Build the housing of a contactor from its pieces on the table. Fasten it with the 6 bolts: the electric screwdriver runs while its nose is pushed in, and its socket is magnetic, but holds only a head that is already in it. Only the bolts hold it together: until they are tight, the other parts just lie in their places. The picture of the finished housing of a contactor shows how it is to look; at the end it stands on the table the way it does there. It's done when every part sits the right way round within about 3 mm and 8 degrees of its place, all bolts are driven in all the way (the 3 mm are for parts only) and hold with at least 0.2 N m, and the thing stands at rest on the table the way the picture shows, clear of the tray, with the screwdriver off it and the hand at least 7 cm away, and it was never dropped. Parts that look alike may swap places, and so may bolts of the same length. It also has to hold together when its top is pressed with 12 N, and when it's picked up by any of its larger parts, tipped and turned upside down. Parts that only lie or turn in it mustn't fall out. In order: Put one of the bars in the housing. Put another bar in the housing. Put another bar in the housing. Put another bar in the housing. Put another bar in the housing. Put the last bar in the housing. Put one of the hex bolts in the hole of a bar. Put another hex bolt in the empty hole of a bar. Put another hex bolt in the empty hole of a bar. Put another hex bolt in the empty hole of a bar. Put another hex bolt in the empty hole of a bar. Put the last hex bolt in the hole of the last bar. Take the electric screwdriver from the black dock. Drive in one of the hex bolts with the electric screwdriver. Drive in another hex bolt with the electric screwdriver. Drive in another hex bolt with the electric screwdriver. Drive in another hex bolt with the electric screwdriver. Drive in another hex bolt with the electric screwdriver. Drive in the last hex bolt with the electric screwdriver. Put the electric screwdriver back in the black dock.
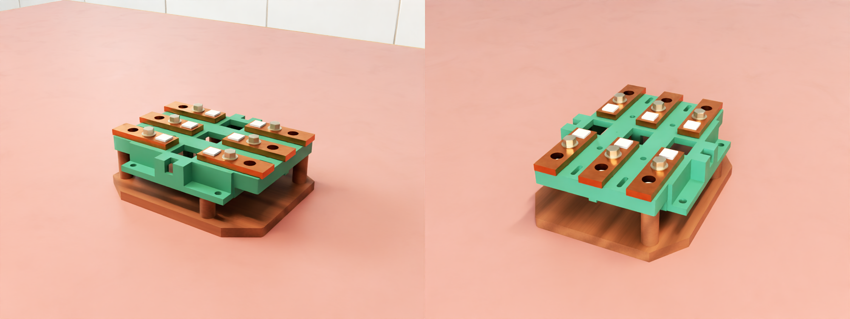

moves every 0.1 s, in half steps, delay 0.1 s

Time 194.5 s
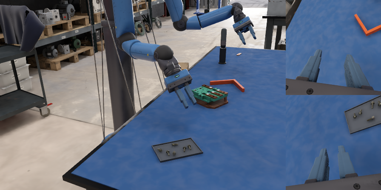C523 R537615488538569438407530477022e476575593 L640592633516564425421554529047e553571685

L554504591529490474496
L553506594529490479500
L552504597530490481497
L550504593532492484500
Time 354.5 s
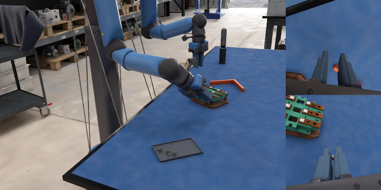C523 R562617513571560537566462436010e467574550 L566617609500600499582501558022e505575659

R546496593557500495500
R540498583554500497500
R533502571546500499500
R523506553535500501500
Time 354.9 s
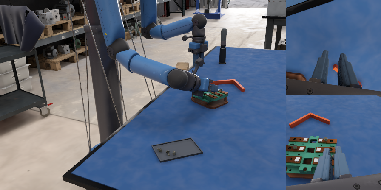C523 R571616530573541555565485426010e470573550 L566617609500600499582501558022e505575659

R516508537523500501500
R509508520513500499500
R504506507
R500506500501500502500
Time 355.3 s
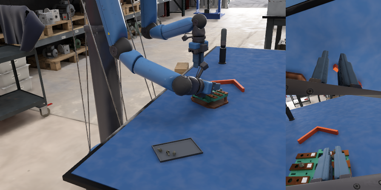C523 R575618539573529562565499424010e473572549 L566617609500600499582501558022e505575659

hold
hold
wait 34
R498502501
R498504501
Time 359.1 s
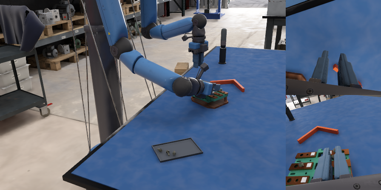C523 R575619539572529562565500424010e473572548 L566617609500600499582501558022e505575659

R500506500502500499500
R502506499
R500504500
R499502503
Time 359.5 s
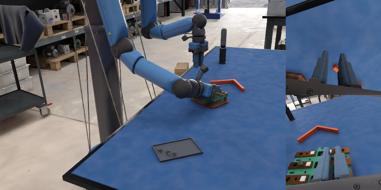C523 R575620539572529563565500424010e474572548 L566617609500600499582501558022e505575659

hold
R498500501
R499500498
R502502499
